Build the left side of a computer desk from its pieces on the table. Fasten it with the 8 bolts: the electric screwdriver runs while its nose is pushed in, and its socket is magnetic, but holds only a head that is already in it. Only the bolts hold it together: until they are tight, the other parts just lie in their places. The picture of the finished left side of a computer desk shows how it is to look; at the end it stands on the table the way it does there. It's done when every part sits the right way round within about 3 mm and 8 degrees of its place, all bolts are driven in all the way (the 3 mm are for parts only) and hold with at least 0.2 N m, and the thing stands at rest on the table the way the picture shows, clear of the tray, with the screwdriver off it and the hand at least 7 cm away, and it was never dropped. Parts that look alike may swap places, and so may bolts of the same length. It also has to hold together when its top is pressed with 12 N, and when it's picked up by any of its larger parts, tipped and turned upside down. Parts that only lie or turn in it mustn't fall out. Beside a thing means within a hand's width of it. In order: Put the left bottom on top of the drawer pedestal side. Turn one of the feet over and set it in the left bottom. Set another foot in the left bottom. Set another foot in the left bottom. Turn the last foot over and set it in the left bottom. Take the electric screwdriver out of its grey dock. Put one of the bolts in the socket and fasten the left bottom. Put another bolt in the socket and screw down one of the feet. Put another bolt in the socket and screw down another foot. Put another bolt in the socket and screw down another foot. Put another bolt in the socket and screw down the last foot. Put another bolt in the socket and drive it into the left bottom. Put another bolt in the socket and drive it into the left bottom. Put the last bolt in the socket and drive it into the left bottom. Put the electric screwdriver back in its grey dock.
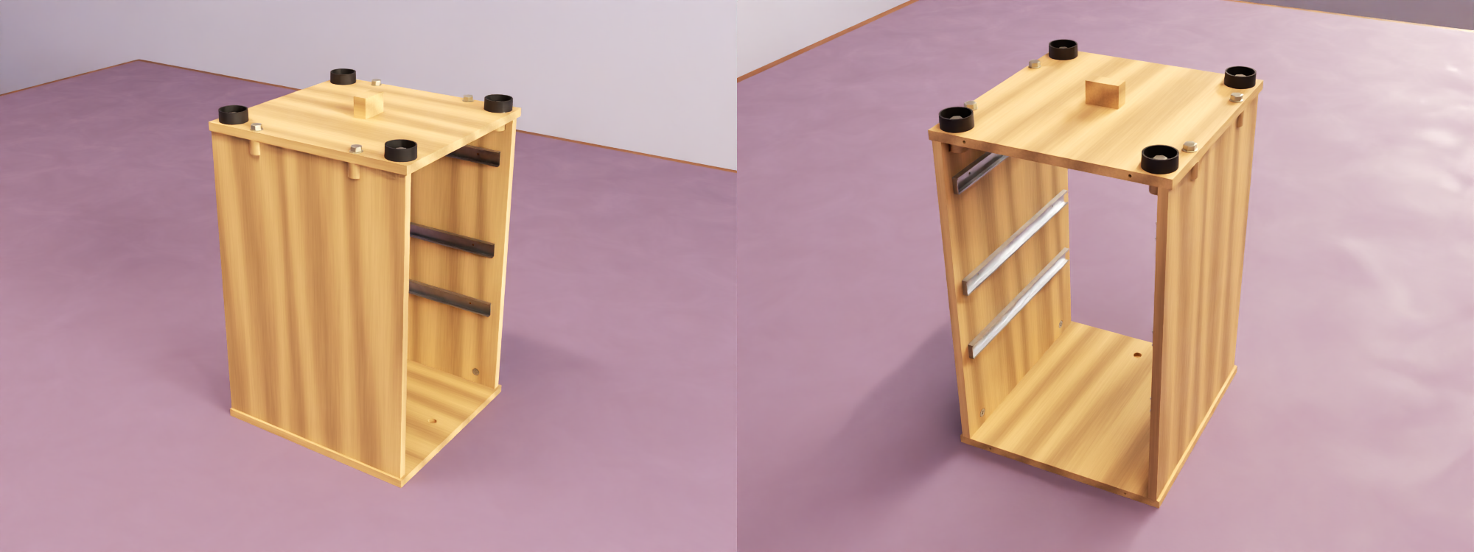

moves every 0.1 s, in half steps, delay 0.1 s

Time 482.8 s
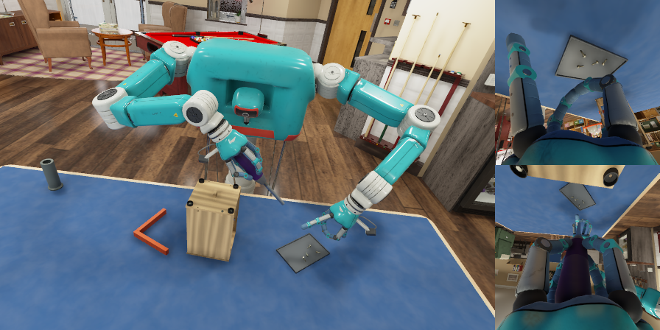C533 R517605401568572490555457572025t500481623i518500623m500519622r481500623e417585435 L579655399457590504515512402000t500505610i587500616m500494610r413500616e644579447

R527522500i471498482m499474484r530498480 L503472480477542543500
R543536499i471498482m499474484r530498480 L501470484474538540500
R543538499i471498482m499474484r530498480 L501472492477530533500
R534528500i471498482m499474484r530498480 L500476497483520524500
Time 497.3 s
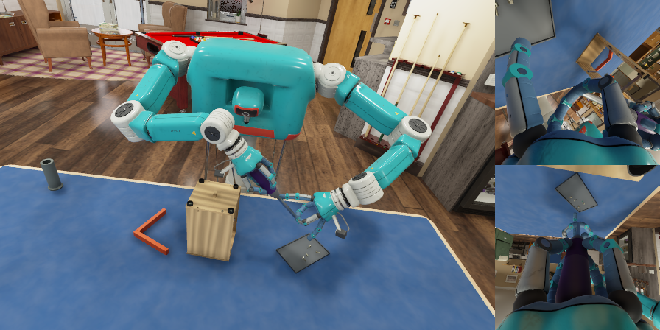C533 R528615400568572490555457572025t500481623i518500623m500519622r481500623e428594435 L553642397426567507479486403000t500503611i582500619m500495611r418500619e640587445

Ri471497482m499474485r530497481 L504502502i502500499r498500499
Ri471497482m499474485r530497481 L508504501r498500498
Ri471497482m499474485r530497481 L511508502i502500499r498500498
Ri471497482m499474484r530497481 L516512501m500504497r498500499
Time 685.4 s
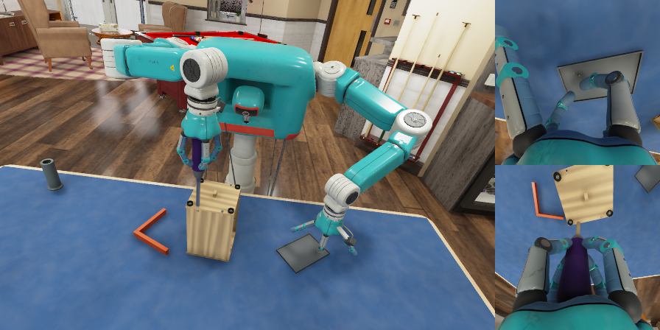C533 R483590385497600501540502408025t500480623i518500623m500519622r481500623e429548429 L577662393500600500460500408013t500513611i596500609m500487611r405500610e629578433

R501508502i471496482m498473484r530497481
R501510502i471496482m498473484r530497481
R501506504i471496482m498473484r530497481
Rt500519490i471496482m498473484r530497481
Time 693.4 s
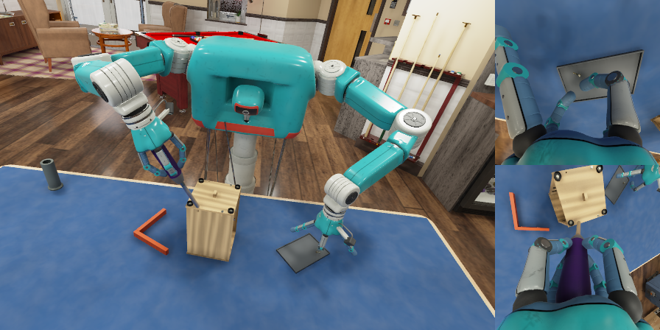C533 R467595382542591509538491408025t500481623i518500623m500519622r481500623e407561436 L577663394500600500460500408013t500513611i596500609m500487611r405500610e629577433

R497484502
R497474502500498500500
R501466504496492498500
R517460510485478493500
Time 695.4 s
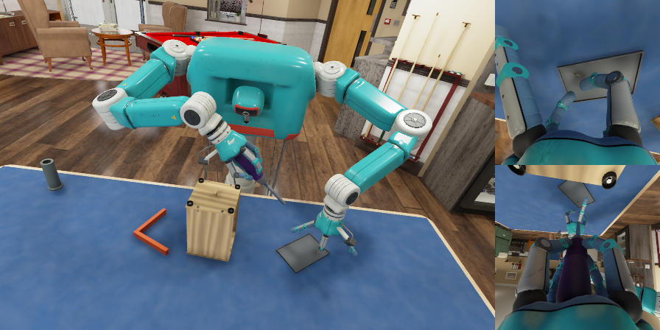C533 R517605400571570492553455572025t500481623i518500623m500519622r481500623e416585436 L577663393500600500460500408013t500513611i596500609m500487611r405500610e629578433

R498494504500500500500
R500496503
hold
hold
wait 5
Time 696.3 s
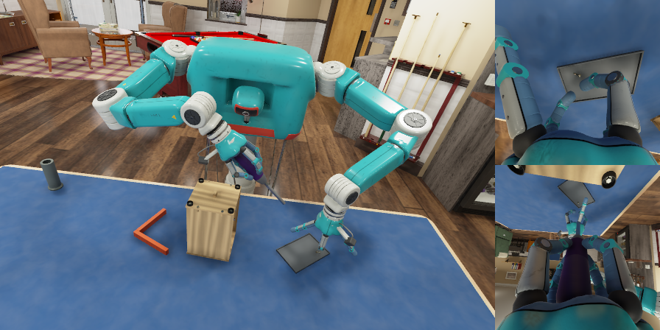C533 R517605401571570492553455572025t500481623i518500623m500519622r481500623e416585436 L577663393500600500460500408013t500513611i596500609m500487611r405500610e629578433

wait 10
Rr531500480
Rm499474484
Rm499474484
Rm499474484
Rm499474484
Rm499474484
Rm499474484
Rm499474484
Rm499474484
Rm499474484
Rm499474484
Rm499474484
Rm499474484
Rm499474484
Rm499474484
Rm499474484
Rm499474484
Rm499474484
Rm499474484
Rm499474484
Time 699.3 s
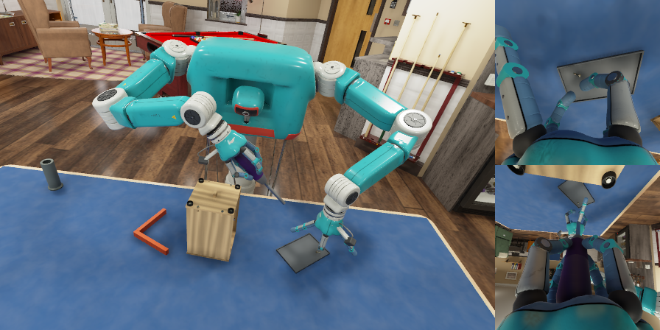C533 R517605401571570492553455572025t500481623i518500623m500519622r481500623e416585436 L577663393500600500460500408013t500513611i596500609m500487611r405500610e629578433

Rm499474484
Rm499474484
Rm499474484 L501502502500504500500
Rm499474484 L501512502500508500500
Rm499474484 L500526503500512500500
Rm499474484 L501538502500518500500
Rm499474484 L501538502498516501500
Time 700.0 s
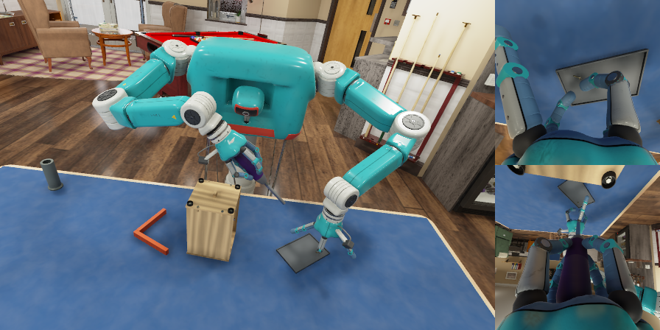C533 R517605401571570492553455572025t500481623i518500623m500519622r481500623e416585436 L577667394500600500454500411013t500513611i596500609m500487611r405500610e628581432

Rm499474484 L500532503498510501500
Rm499474484 L500520503
Rm499474484 L501512502500502500500
Rm499474484 L501504502
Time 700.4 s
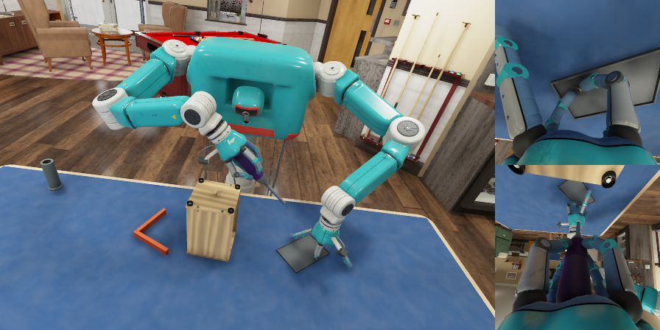C533 R517605401571570492553455572025t500481623i518500623m500519622r481500623e416585436 L577674394500600500448500415013t500513611i596500609m500487611r405500610e627584432

Rm499474484
Rm499474484
Rm499474484
Rm499474484 Lm500499500
Rm499474484 Lt500501500
Rm499474484
Rm499474484
Rm499474485
Rm499474485 L498498501
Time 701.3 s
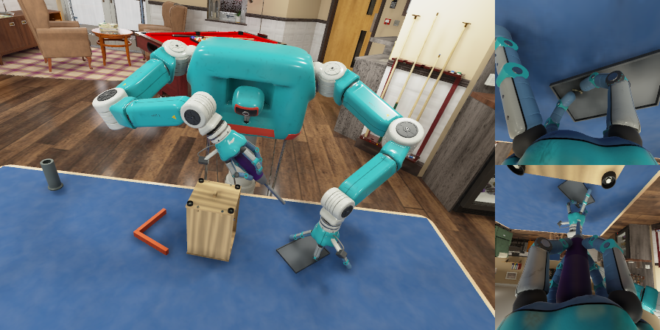C533 R517605401571570492553455572025t500481623i518500623m500519622r481500623e416585436 L577674394500600500448500415014t500514611i596500609m500486611r405500610e627584432

Rt500519490m499474485
Rm499473484 L501500502
Rm499473484 L501500502t500500501m500500501
Rm499474484 L501496502
Rm499474484
Rm499474485 L501498502
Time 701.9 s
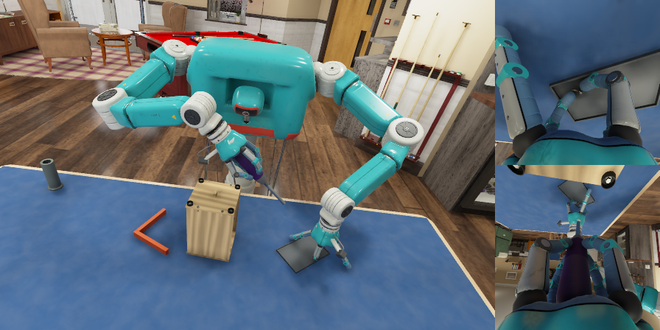C533 R517605401571570492553455572025t500480623i518500623m500519622r481500623e416585436 L577674393500600500448500415014t500514611i596500609m500486611r405500610e627584432

R500496503m499474485
Rm499474485
Rm499473485
Rm499473485
Rm499473484
Rm499473484
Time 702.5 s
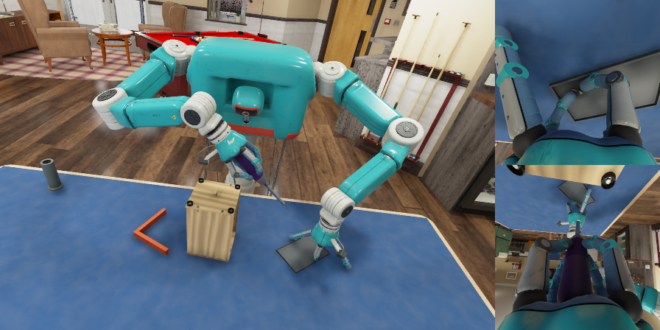C533 R517605401571570492553455572025t500480623i518500623m500519622r481500623e416585436 L577674393500600500448500415014t500514611i596500609m500486611r405500610e627584432

Rm499473484
Rm499473484 Lt500495500m500505500r499500499
Rm499473484
Rm499473484 Lt500495500m500505500
Rm499473484 L500498503t500495500m500505500
Rm499473484 Lt500495500m500505500
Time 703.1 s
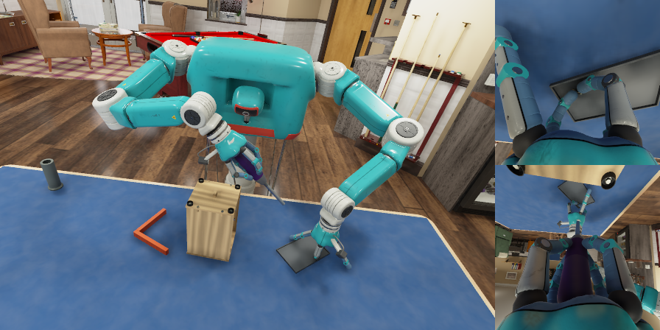C533 R517605401571570492553455572025t500480623i518500623m500519622r481500623e416585436 L577675393500600500448500415003t500508611i596500609m500491611r406500610e627584432

Rm499473484 Lt500495500m500505500
Ri472500483m499473484 Lt500500499m500501499
Rm499473484 Lt500498497i498500501m500504496r501500500
Rm499473484 Li495500504m500505495r503500503
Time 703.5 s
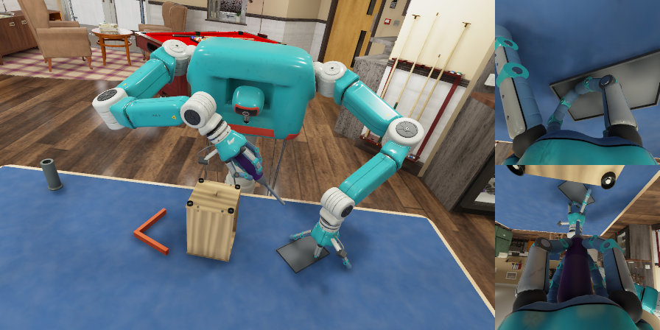C533 R517605401571570492553455572025t500480623i518500623m500519622r481500623e416585436 L577675394500600500448500415000t500506610i595500609m500494611r406500611e627585432

Rm499473484 Lt500497498i495500504m500505497r504500504
Rm499473484 Li495500504r504500503
Rm499473484 Li495500504
Rm499473483 Li495500504r503500502
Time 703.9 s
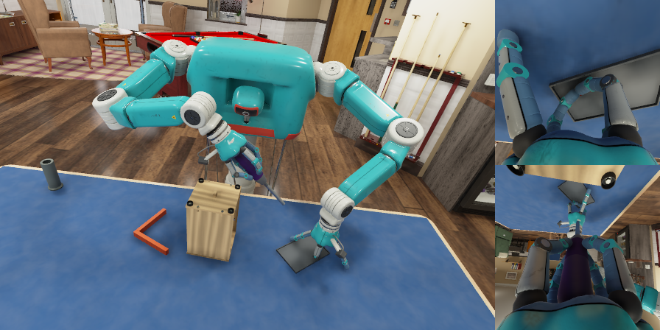C533 R517605401571570492553455572025t500480623i518500623m500519622r481500623e416585436 L577675394500600500447500415000t500506610i590500614m500494610r410500614e627585432

Rm499473483 Li494500504r503500502
Rm499473483 L503498500
Rm499473484 Li496500503
Rm499473484 Li495500503
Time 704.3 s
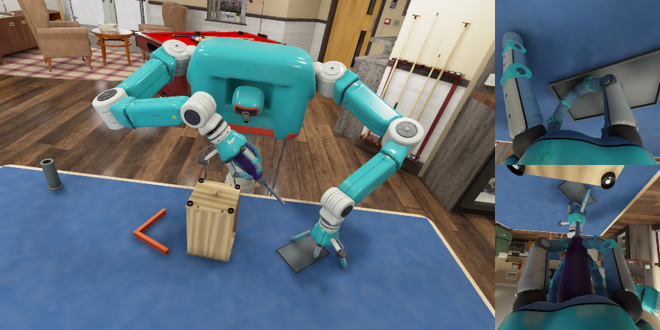C533 R517605401571570492553455572025t500480623i518500623m500519622r481500623e416585436 L577674394500600500447500415000t500506610i588500615m500494611r411500615e627584432

Rm499473483
Rm499473483 Li497500502
Rm499473483 Li495500503
Rm499473483
Rm499473483
Rm499473483 Li495500503
Rm499473483 Li494500503
Rm499473483
Rm499473483
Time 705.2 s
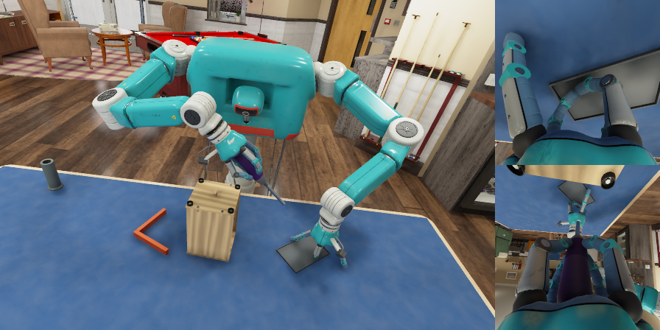C533 R517605401571570492553455572025t500480623i518500623m500519622r481500623e416585436 L577674394500600500447500415000t500506610i586500616m500494611r411500615e627584432

Rm499473483
Rm499473483
Rm499473483 Li496500503
Rm499473483 L503498500
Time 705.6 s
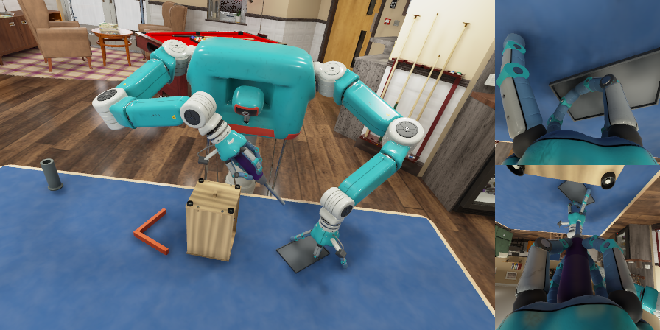C533 R517605401571570492553455572025t500480623i518500623m500519622r481500623e416585436 L577674394500600500447500415000t500505610i586500616m500494611r411500615e627584432

Rm499473483 L503494500i495500503
Rm499473483 L503482500500498503500
R501496502m499473483 L503470500501496509500i494500503
R511504502m499473483 L503458500503492522500i496500502
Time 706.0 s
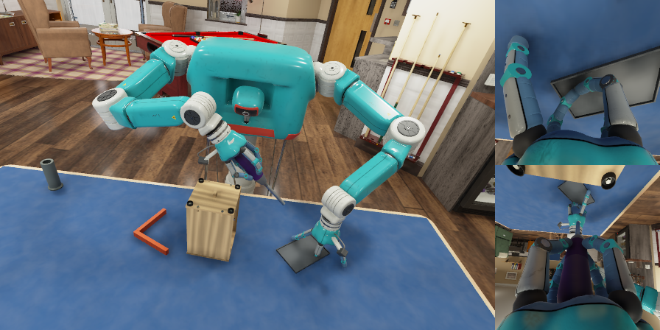C533 R517605401571570492553455572025t500480623i518500623m500519622r481500623e416585436 L577671394497600500449499414000t500505610i582500618m500494611r415500617e629583433

R523516501m499473483 L504450502504488534500
R534528500m499473483 L504446502506486543500
R540536498m499473483 L504444502507484549500i499500501
R536534499m499473483 L505446504511484551500
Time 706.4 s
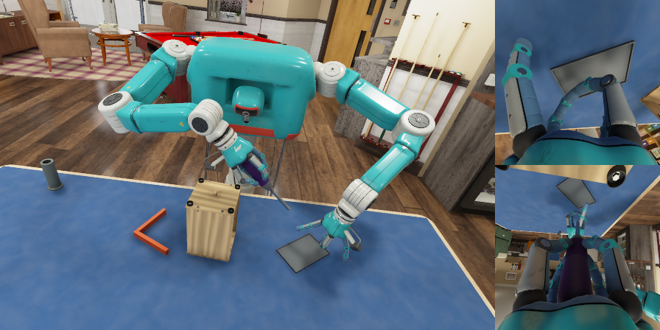C533 R524611400571570492553455572025t500480623i518500623m500519622r481500623e422589435 L577661394467594503460489409000t500505610i580500620m500495611r416500618e639579441

R527522500m499473483 L508448504511484551500
R514510502m499473483 L509452506512486548500
Rm499473483 L507456507514488547500
Rm499473483 L505464507512490538500
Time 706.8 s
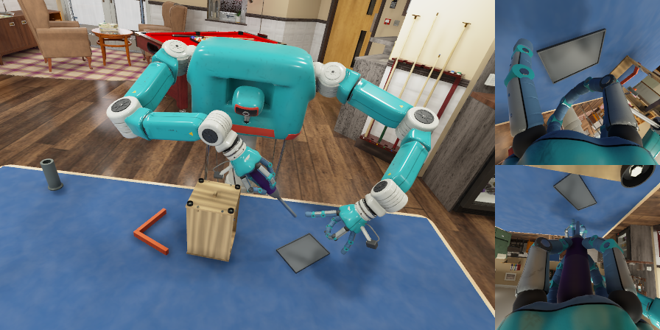C533 R528615400571570492553455572025t500480623i518500623m500519622r481500623e425591435 L578652395439579506473486405000t500505610i579500620m500495611r416500618e644580448

Rm499473483 L505472504507494524500
Rm499473483 L502482503504496512500
Rm499473483
Rm499473483 L498496501501500502500
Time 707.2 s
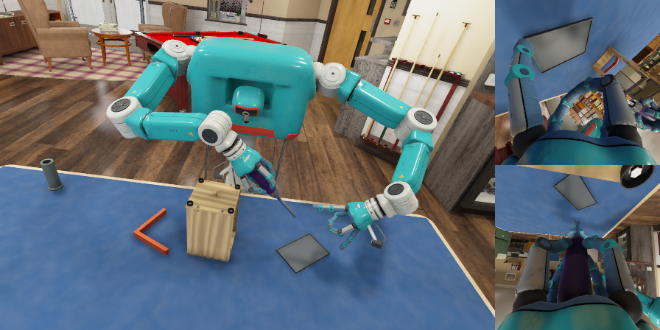C533 R527615400571570492553455572025t500480623i518500623m500519622r481500623e425591435 L578647395427568506479487403000t500505610i579500620m500495610r416500618e647583452

Rm499473483
Rm499473483
Rm499473483
R501494502m499473483
Rm499473483
Rm499473483
Rm499473483
Rm499473483
Rm499473483
Rm499473483
Rm499473482
Rm499473482
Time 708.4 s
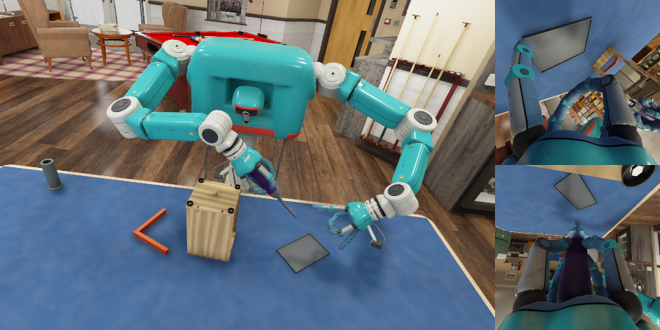C533 R528615400571570492553455572025t500480623i518500623m500519622r481500623e425590435 L578647395427568507479487403000t500505610i579500620m500495610r416500618e646583452

Rm499473483
Rm499473483
Rm499473483
Rm499473483
Rm499473483
Rm499473483
Rm499473483
Rm499473483 L492498503t500497498i499500500m500505496r498500499
Rm499473483 L479500505t500496498i498500501r499500499
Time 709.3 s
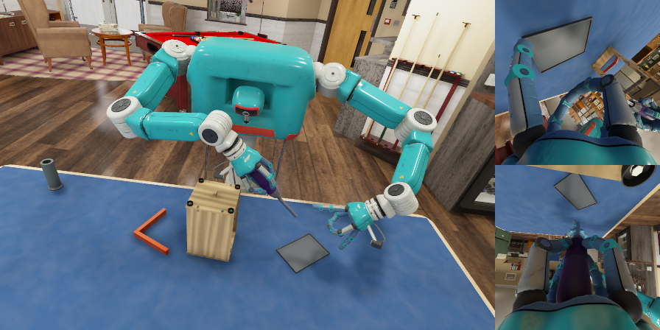C533 R528615400571570492553455572025t500480623i518500623m500519622r481500623e425590435 L578647395427568507479487403000t500505610i579500620m500495610r415500618e646583452

Rm499473483 L459502507i498500501
Rm499473483 L437504508500502500500i498500501m500506496
Rm499473483 L427504508r503500502
Rm499473483 L431496507i498500501r504500503
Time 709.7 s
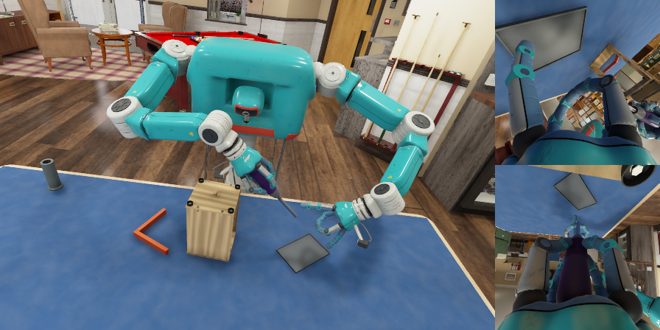C533 R528615400571570492553455572025t500480623i518500623m500519622r481500623e425590435 L566648396427568507478487403000t500505611i577500621m500494611r415500617e643586448

Rm499473483 L447492508
Rm499473483 L467490506m500506495r501500500
R500496503m499473483 L483492504r498500499
Rm499473483
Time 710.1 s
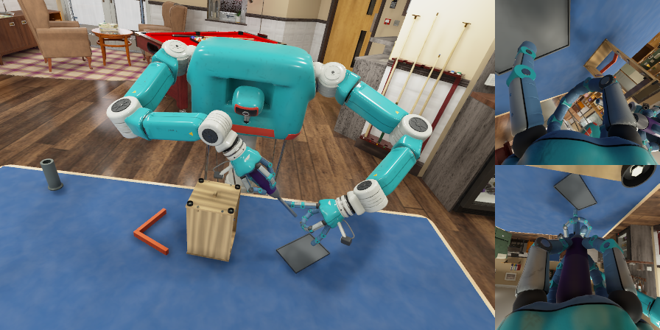C533 R528615400571570492553455572025t500480623i518500623m500519622r481500623e425590435 L558648397427568507478487403000t500505611i575500622m500494611r419500620e641586446

Rm499473483
Ri472499483m499473483
Ri472499483m499473483r531499480
Ri472499483m499473483r531499480
Ri472499483m499473483r531499480
Ri472499483m499473483r531499480
Ri472499483m499473483r531499480
Ri472499483m499473483r531499480
Ri472499483m499473483r531499480
Ri472499483m499473483r531499480
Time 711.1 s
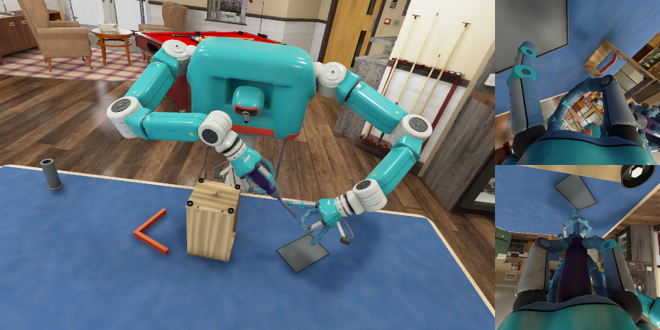C533 R527615400571570492553455572025t500480623i518500623m500519622r481500623e425591435 L557648397427568507478487403000t500505611i575500622m500494611r416500618e640586445

Ri472499483m499473483r531499480
Ri472499483m499473483r531499480
Ri472499483m499473483r531499480
Ri472499483m499473483r531499480
Ri472499483m499473483r531499480
Ri472499483m499473483r531499480
Ri472499483m499473483r531499480
Ri472499483m499473483r531499480
Ri472499483m499473483r531499480
Ri472499483m499473483r531499480
Ri472499483m499473483r531499480
Ri472499483m499473483r531499480
Ri472499483m499473483r531499480
Ri472499483m499473483r531499480
Ri472499483m499473483r531499480
Ri472499483m499473483r531499480
Ri472499483m499473483r531499480
Ri472499483m499473483r531499480
Ri472499483m499473483r531499480
Ri472499483m499473483r531499480
Ri472499483m499473483r531499480
Ri472499483m499473483r531499480
Ri472499483m499473483r531499480 L496492501
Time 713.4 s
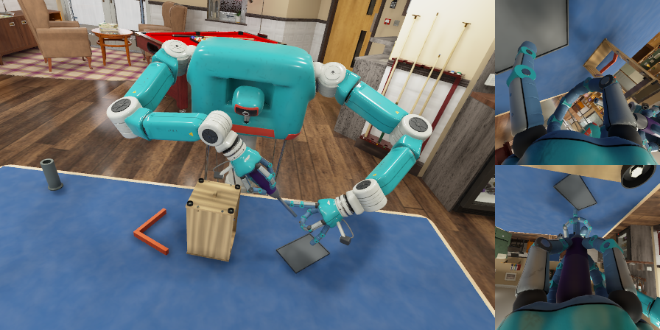C533 R527615400571570492553455572025t500480623i518500623m500519622r481500623e425591435 L557647397427568507478487403000t500505611i575500622m500494611r416500618e640586445

Ri472499483m499473483r531499480 L493484500
Ri472499483m499473483r531499480 L488478501
Ri472499483m499473483r531499480 L487478502
Ri472499483m499473483r531499480 L486482505
